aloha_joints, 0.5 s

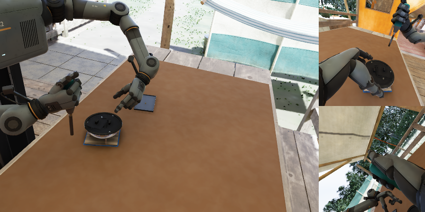R joints 12 62 -37 121 34 27 116, 509 -85 1084, -12 94 32, 98 7 17, 0, tips 69 94 78, 24 36 85, 6 25 71, -12 22 63. L joints 68 67 -96 84 -12 50 132, 524 106 890, -53 -52 -67, -69 72 -1, 70, tips 17 13 122, 29 -103 124, 6 -44 75, -13 -40 66. Torso joints 611. Base. Camera 1046 -617 1478, -35 76 -55, 87 48 10
[1.181, 1.167, -1.679, 1.467, -0.214, 0.872, 2.296, 0.73, 0.017, 0.013, 0.122, 0.029, -0.103, 0.124, 0.006, -0.044, 0.075, -0.013, -0.040, 0.066, 0.211, 1.079, -0.649, 2.112, 0.585, 0.477, 2.017, 0.00, 0.069, 0.094, 0.078, 0.024, 0.036, 0.085, 0.006, 0.025, 0.071, -0.012, 0.022, 0.063, 0.611, 0.000, 0.000, 0.000]

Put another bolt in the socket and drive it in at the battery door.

[1.182, 1.168, -1.679, 1.467, -0.214, 0.872, 2.296, 0.73, 0.017, 0.013, 0.122, 0.029, -0.105, 0.124, 0.006, -0.044, 0.075, -0.013, -0.040, 0.066, 0.101, 1.023, -0.534, 2.147, 0.615, 0.400, 1.934, 0.00, 0.066, 0.095, 0.079, 0.024, 0.034, 0.079, 0.006, 0.026, 0.065, -0.012, 0.025, 0.058, 0.611, 0.000, 0.000, 0.000]
